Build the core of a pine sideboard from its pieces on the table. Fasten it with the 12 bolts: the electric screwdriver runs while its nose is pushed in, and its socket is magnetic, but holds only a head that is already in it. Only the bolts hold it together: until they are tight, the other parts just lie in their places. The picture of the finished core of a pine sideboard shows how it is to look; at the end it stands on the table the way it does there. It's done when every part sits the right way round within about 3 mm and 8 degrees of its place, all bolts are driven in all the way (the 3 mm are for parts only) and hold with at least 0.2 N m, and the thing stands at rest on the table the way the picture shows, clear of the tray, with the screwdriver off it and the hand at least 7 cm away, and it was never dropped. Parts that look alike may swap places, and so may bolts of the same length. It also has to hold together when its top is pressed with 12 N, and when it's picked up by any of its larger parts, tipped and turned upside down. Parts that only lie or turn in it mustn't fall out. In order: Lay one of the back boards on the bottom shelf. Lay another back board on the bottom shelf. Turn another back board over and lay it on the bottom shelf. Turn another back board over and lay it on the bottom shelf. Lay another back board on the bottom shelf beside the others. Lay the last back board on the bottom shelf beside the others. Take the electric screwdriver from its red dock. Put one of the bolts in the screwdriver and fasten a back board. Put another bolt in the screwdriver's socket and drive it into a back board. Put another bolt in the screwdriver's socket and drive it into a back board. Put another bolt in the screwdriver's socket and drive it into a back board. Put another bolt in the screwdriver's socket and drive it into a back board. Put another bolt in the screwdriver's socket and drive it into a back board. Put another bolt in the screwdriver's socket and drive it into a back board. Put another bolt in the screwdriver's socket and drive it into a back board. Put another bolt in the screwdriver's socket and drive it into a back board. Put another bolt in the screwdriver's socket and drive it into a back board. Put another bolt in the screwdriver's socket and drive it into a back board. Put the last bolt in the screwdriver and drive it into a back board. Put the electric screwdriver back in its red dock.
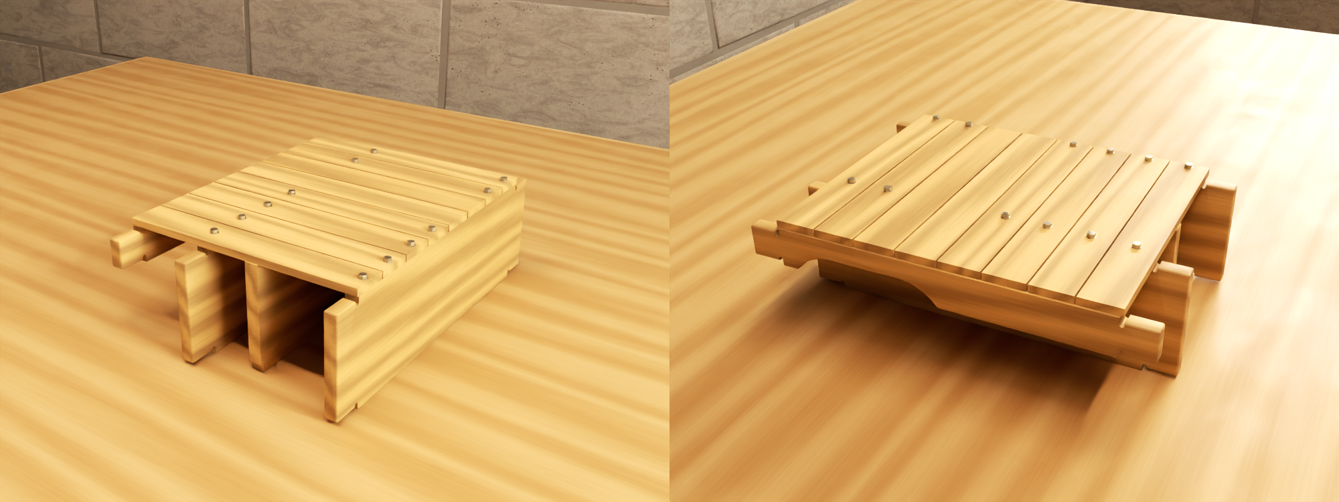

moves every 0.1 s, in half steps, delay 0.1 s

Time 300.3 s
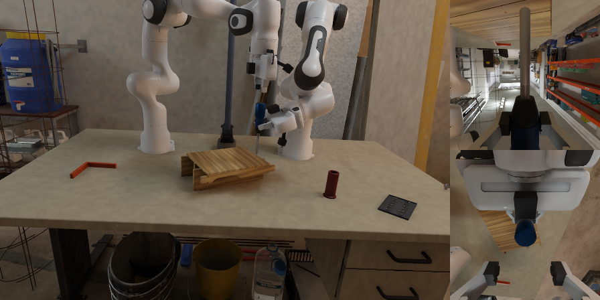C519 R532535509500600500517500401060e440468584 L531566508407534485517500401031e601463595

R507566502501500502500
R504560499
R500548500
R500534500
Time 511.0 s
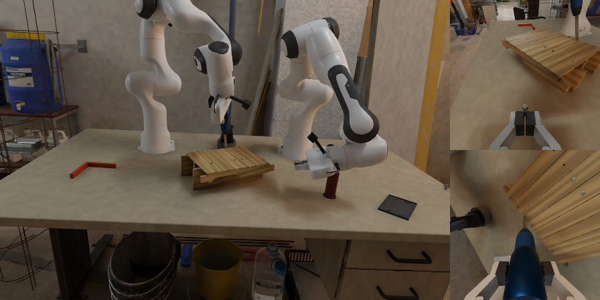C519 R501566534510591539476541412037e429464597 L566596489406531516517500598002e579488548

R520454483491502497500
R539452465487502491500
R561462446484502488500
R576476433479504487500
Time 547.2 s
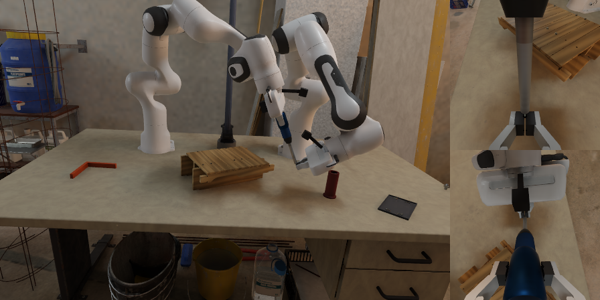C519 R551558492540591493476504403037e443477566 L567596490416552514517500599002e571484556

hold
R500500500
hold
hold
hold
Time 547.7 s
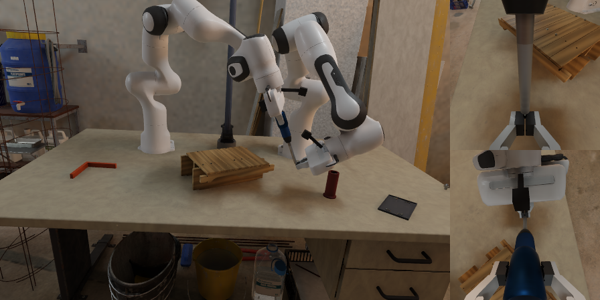C519 R551557492540591493475503403037e443477566 L567596489415551515517500599001e571484556

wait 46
R500500500
R498498501 L498500501500500500514
R500496500 L498500501500500500509
R500496500 L500500500
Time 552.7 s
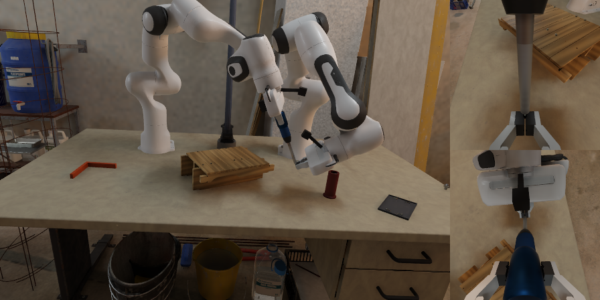C519 R551557492540591493475503403037e443476567 L567596490415551515517500599004e571484556

hold
hold
hold
hold
L508496500
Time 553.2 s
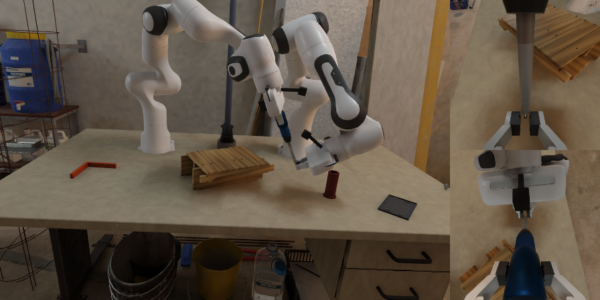C519 R551557492540591493475504403037e443476567 L567596489415551515517500599010e571484556

L516492497
R498490501 L535484491501502496500
R492482500 L553482490499506490500
R471474509 L571488487495512483500e504504493
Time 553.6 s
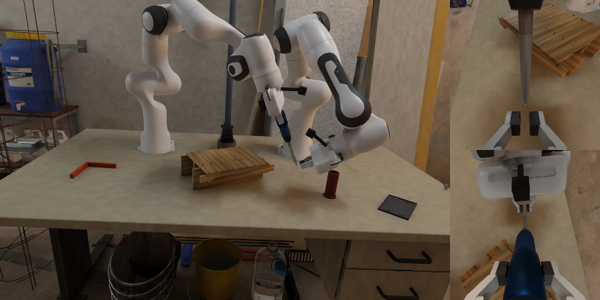C519 R550555492540591493475503403037e442476567 L574593488418554516519500598010e574483556

R448474520501500502500 L581504484494516475503
R424482532501500504500 L586518482493518469500
R407496539 L590522481490520467500
R400504543501500504500 L590524481490520467495e489528476
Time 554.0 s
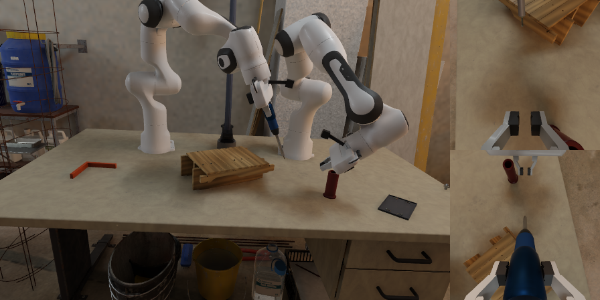C519 R535552498540592493475503403037e435468580 L592596485433571522531500595013e573486552

R401506545502500506500 L588528481488520468500
R401506545502500508500 L586530480486520469500
R399506546502500508500 L588530479484518469500e487530479
R399506547502500506500 L588530479484518469500
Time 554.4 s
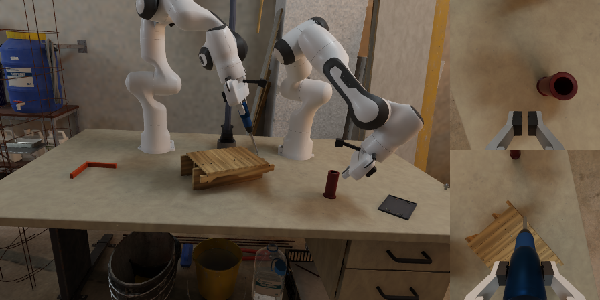C519 R514554508536593494475503403037e429464599 L611602480454586523545500589006e571493547

R399504547502500506500 L588532479484520469500
R399504547502500506500 L588532481482520470500
R399504546502500506500 L588534481481518470500e492532480
R398504544502500506500 L586536480479518471500
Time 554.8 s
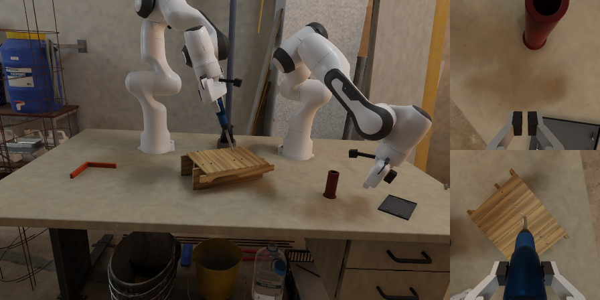C519 R492555518534594494475502403037e423464618 L630608476476596517558500582006e570499542

R399504546502500506500 L583540479479518473500
R401504545502500506500 L574542482480518475500e499536477
R401506545502500506500 L560542486481516479500
R408508541502502506500 L539536490485510484500
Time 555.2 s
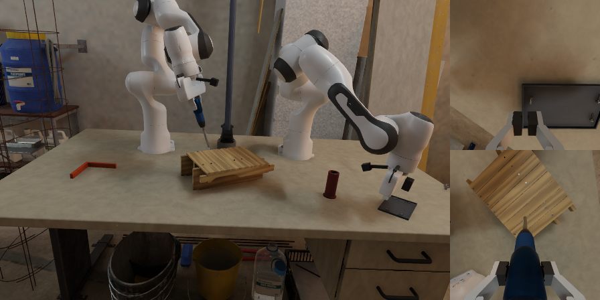C519 R471556527531595494475502403037e417469636 L646617472494600505568500573006e571506537

R419510535502502506500 L524526497488506489500
R443512526504500505500 L508516498
R467516514 L502508501497500497500
R485512507
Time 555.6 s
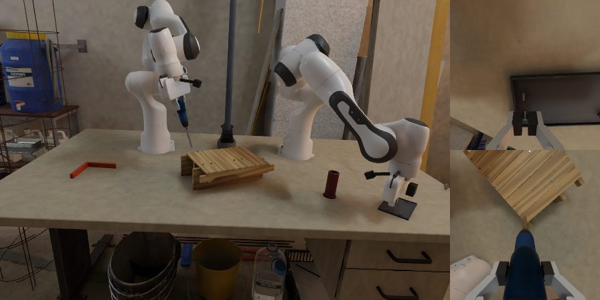C519 R458559533528596495474502403037e414474645 L649621472499600500570500571006e571509536

hold
R500498500
hold
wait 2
Le509492501
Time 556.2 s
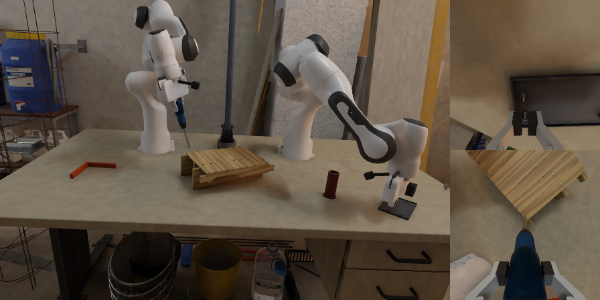C519 R458560533528596495474503403037e414474645 L649621472500600500570500571006e571509536

Le533470505
Le557454508
Le566450511
Le565456514
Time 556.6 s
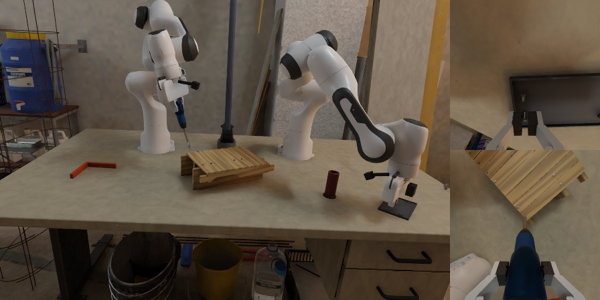C519 R458560533528596495474503403037e414474645 L649621472500600500570500571006e581501537

Le565462514
Le563466514
Le561472515
Le543482512
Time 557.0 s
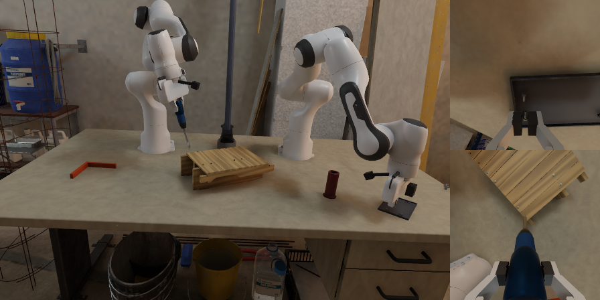C519 R458560533528596495474503403037e414474645 L649621472500600500570500571006e594494540

hold
L498500499
hold
hold
L500500500
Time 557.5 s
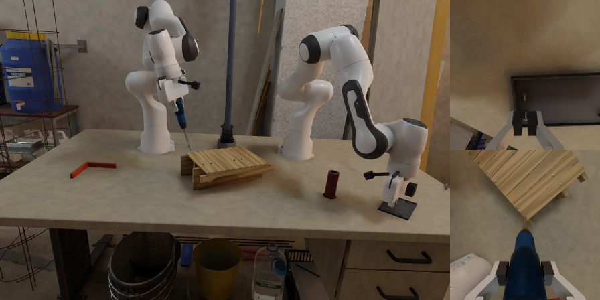C519 R458560533528596495474503403037e414474645 L649621471500600500570500571006e596493541

hold
hold
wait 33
R500500500 L500500500498500501500
R502504499 L500502500496500501500
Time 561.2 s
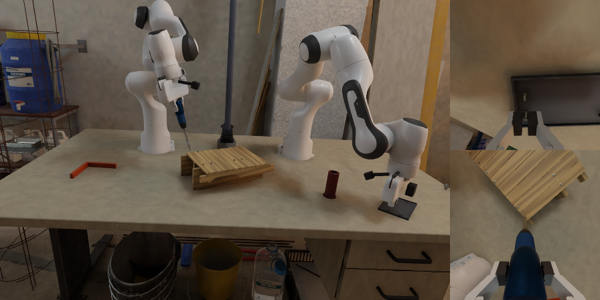C519 R458560533528596495474503403037e414474645 L649621471499600499570501571006e596493541

R502506499 L502506499493500504500
R502508499 L500510500488500508500
R500508500 L502512499486500510500
R500506500 L500512500486500510500
